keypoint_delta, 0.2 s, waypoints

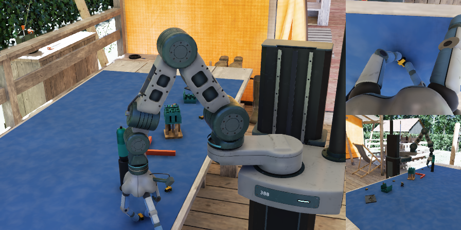R -122 802 1076, 0 100 0, -87 0 -49, 20, tips 0 -20 158, 124 0 138, 0 19 157, -124 0 138. Base. Camera 823, -1 40 92, 100 3 0

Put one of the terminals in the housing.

R500501500504500502496500498t500500500i500500499m500500501r500500500
